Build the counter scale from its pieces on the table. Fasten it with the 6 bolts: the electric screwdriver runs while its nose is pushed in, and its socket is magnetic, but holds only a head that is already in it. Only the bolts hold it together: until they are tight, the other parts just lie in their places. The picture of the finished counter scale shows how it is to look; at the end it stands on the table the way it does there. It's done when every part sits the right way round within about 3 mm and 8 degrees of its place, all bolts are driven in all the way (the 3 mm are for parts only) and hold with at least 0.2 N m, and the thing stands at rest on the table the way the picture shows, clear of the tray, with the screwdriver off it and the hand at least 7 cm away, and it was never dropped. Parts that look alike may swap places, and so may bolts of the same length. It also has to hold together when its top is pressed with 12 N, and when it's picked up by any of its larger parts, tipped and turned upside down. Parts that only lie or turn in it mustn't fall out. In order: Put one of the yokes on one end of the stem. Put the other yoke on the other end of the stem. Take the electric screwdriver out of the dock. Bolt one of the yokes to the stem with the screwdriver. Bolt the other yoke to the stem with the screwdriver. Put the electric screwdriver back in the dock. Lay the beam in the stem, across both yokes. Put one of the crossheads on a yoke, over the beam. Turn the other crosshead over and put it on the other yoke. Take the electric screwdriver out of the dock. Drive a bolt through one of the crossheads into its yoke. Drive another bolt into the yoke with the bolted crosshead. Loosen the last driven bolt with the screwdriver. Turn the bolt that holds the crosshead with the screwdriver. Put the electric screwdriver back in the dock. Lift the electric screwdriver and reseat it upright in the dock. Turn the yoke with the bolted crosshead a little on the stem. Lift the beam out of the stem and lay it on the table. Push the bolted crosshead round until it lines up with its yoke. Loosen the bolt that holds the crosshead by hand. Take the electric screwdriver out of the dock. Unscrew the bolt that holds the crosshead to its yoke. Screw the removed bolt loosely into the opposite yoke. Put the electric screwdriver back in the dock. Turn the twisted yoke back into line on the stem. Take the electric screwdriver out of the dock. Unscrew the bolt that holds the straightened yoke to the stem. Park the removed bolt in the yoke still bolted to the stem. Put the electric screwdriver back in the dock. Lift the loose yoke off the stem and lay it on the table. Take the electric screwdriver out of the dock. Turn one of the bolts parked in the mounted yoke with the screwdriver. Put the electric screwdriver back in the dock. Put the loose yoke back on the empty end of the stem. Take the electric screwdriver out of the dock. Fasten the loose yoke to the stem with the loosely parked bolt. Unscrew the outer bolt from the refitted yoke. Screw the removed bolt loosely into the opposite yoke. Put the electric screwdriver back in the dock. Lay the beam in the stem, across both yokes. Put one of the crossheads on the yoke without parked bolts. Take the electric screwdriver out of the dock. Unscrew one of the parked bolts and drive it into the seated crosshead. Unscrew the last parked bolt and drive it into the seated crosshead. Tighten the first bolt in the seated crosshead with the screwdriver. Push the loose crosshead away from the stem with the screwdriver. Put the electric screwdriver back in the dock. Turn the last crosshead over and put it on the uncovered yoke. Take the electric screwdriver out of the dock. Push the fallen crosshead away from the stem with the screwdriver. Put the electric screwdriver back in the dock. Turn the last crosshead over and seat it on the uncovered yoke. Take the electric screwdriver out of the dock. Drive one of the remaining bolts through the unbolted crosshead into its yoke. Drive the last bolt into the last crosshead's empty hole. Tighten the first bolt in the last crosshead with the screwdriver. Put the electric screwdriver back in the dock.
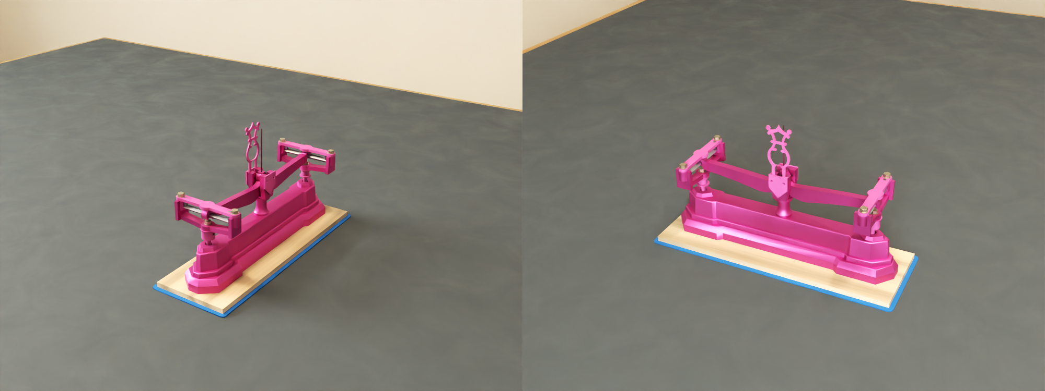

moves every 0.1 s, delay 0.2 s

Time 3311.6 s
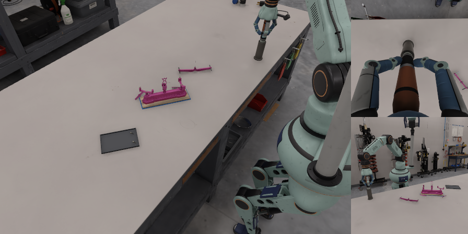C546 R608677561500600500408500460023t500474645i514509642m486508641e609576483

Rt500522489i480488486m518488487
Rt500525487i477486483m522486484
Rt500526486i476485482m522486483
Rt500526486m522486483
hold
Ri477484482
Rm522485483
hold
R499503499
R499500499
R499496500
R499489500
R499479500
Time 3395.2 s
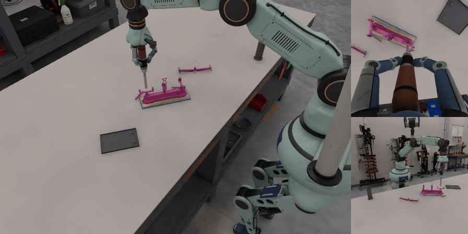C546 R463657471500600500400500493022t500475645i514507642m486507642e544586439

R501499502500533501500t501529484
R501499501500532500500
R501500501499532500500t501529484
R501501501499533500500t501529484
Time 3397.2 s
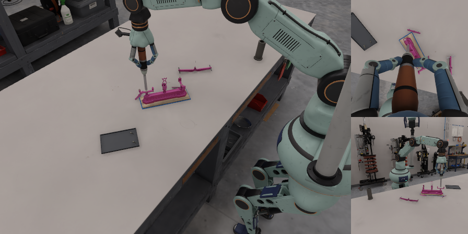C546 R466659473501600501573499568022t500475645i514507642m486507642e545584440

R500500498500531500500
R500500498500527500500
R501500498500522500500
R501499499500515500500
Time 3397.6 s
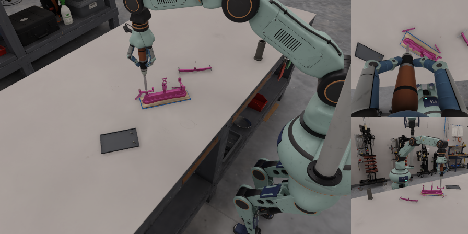C546 R466659472501600501596499527022t500475645i514507642m486507642e546583439

R500499500500508500500
R500499500500503500500
R500499500500501500500
hold
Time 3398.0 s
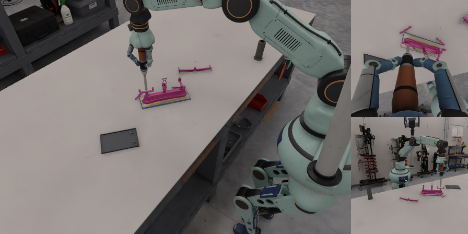C546 R466660472501600501600499507022t500475645i514507642m486507642e546583439

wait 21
Rm517485486
hold
hold
hold
hold
hold
hold
hold
hold
hold
hold
hold
hold
hold
hold
hold
hold
hold
hold
hold
R501500500
R501501500
R500502500
R500503500
R500503500
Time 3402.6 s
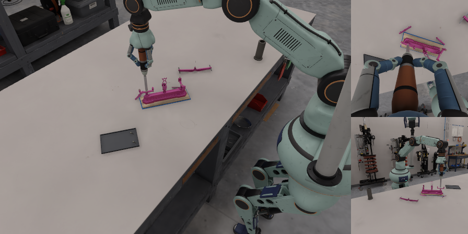C546 R466660472501600501600499506022t500475645i514507642m486507642e546583439

R500502500
R500502500
R500499500t501529484
hold
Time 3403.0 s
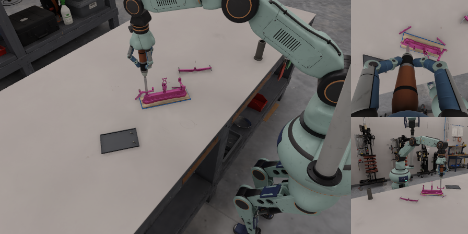C546 R466661472501600501600499506022t500475644i514507642m486507642e546583439

hold
hold
Rt501529484
Rt501529484
Rt501529484
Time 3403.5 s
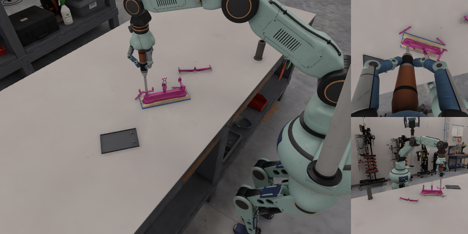C546 R466661472501600501600499506022t500475645i514507642m486507642e546584439

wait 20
R501497500
hold
R500498500
hold
R499501500
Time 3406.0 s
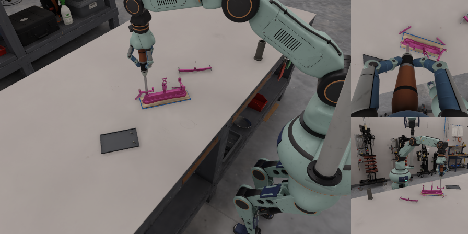C546 R467661472501600501600499506022t500475645i514507642m486507642e546583439

R500502500
R500502500
R500499500t501529484
hold
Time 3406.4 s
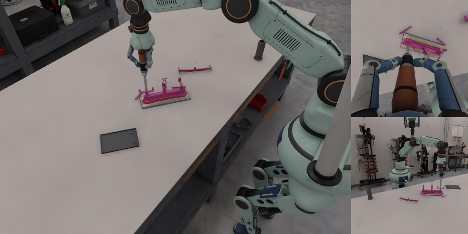C546 R466661472501600501600499506022t500475644i514507642m486507642e546584439

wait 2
Rt501529484
Rt501529484
Rt501529484
Rt501529484
Rt501529484
Rt501529484
Rt501529484
Rt501529484
Rt501529484
Rt501529484
Rt501529484
Rt501529484
Rt501529484
Rt501529484
Rt501529484
Rt501529484
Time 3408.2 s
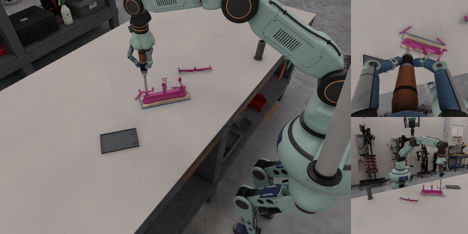C546 R466661472501600501600499506022t500475645i514507642m486507642e546584439

Rt501529484
Rt501529484
Rt501529484
Rt501529484
Rt501529484
Rt501529484
R500499500500498500500t501529484
R500500501500492500500t501529484
R500500501500483500500t501529484
R500500501500470500500t501529484
R500500502500461500500t501529484
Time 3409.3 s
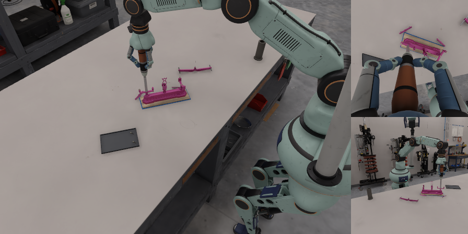C546 R466661472501600501599499516022t500475645i514507642m486507642e546584439

R499500502500457500500t501529484
R499500502500456500500t501529484
R499500502500456500500t501529484
R498500501500456500500t501529484
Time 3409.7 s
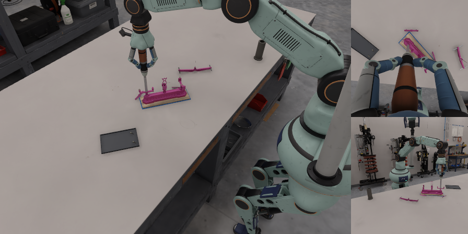C546 R466661473500600501573499568022t500475645i514507642m486507642e546584440

R498499501500456500500t501529484
R498499500500455500500t501529483
R497498500500456500500t501529483
R497498500500456500500t501529483
